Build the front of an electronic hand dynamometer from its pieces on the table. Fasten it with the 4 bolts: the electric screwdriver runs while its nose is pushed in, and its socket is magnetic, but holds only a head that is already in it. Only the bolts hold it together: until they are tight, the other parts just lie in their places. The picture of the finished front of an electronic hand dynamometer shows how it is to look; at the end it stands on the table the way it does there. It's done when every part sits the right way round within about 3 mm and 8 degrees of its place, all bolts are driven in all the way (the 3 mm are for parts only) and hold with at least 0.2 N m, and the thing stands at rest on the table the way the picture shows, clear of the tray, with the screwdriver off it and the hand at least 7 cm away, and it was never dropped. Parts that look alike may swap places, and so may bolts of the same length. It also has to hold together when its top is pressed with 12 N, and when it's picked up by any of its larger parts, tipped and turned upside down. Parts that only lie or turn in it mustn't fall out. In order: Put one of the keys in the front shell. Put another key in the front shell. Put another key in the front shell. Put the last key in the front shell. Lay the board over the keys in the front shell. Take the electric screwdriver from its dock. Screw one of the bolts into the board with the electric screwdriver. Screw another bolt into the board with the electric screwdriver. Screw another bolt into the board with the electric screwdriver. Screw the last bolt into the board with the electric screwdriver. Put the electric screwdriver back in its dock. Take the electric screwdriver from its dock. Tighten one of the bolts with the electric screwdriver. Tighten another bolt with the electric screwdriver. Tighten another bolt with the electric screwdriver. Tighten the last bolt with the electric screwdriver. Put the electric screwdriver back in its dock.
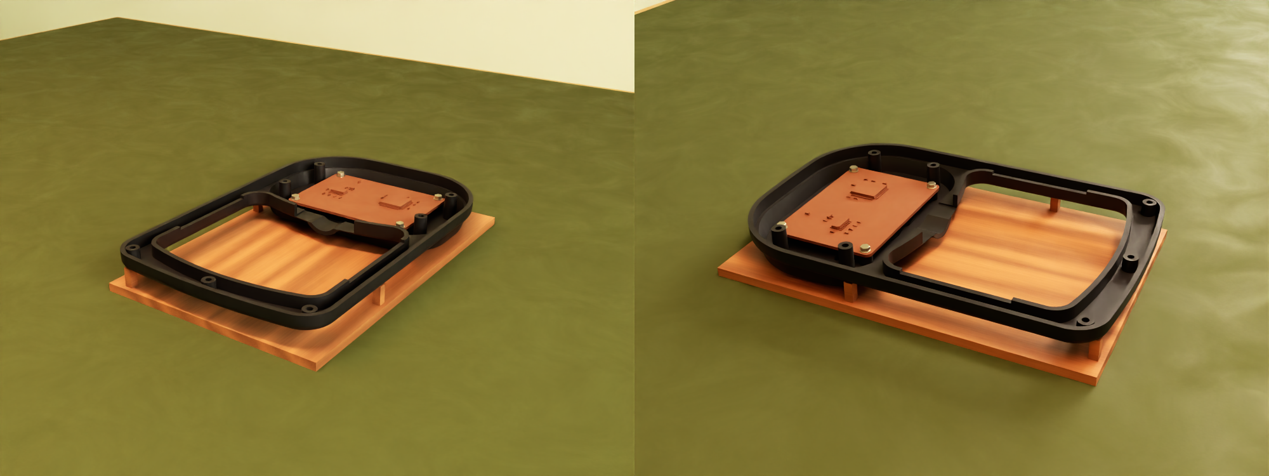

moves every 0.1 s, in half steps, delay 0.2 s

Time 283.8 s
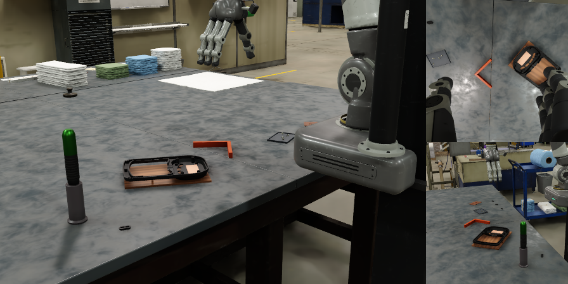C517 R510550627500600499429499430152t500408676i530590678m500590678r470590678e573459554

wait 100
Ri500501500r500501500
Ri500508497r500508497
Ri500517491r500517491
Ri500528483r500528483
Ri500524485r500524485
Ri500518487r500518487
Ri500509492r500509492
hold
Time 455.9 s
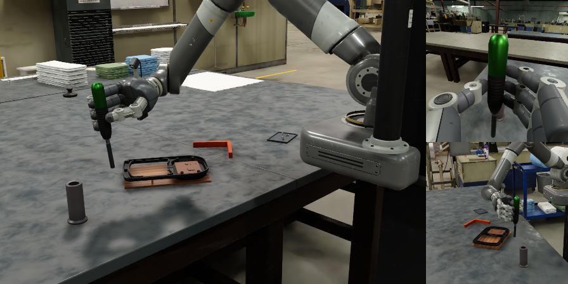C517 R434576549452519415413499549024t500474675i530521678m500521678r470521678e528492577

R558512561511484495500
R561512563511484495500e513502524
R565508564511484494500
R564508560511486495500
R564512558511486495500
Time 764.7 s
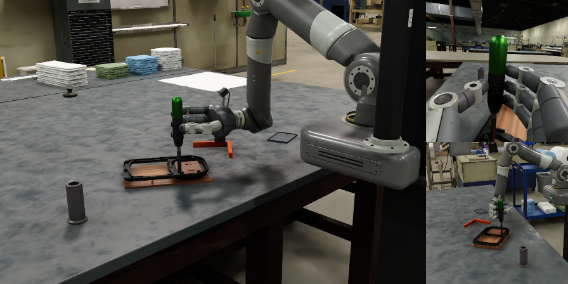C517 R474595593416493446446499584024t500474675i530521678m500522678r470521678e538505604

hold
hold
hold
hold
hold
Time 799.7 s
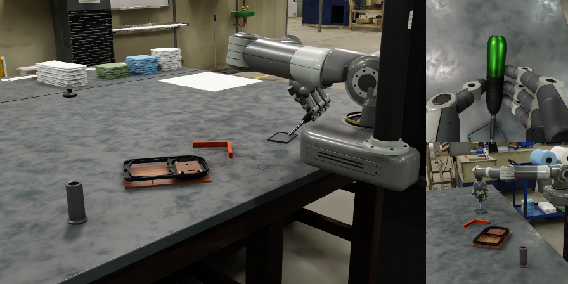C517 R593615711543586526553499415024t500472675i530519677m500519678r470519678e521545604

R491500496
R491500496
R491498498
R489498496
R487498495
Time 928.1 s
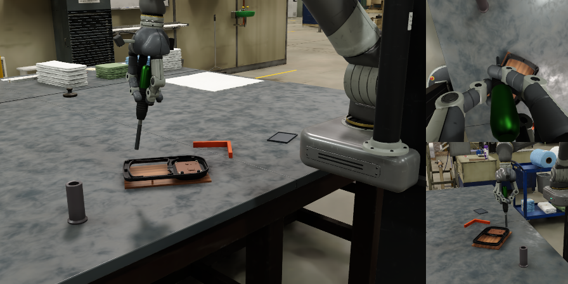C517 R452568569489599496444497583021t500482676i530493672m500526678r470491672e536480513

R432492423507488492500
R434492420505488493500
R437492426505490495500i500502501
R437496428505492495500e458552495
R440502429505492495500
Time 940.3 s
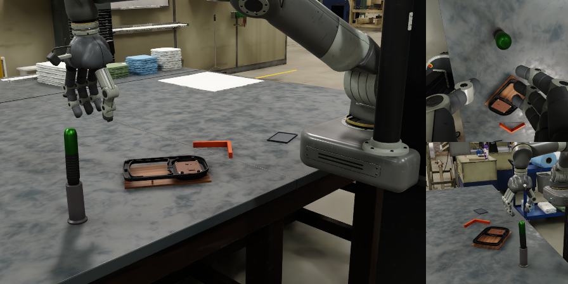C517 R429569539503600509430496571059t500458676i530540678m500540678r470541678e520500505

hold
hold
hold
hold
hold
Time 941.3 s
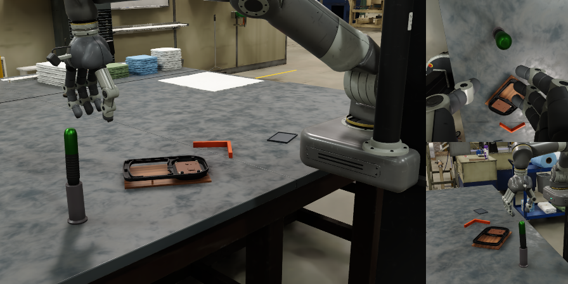C517 R429569539503600509430496571059t500458676i530540678m500540678r470541678e520500505

done
